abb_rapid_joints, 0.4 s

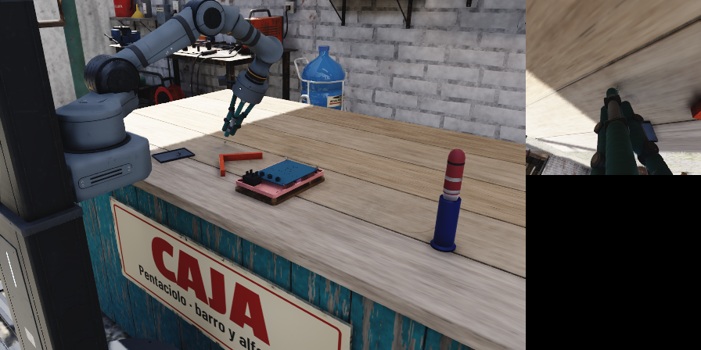R joints -41 50 58 67 1 87 -53, 595 159 813, -17 46 -87, 8 -88 -47, 19. Torso joints 672. Base. Camera -362 -892 1242, 67 63 -38, 68 -73 -2
MoveAbsJ [-40.8,50.4,57.6,67.1,1.0,86.6,-53.3], vmax, fine, tool0;
g_MoveTo 19.1;
Set_torso [672.1];
Set_base [0.0,0.0,0.0];

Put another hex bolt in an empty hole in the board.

MoveAbsJ [-56.1,55.5,51.0,72.4,-12.1,69.7,-24.4], vmax, fine, tool0;
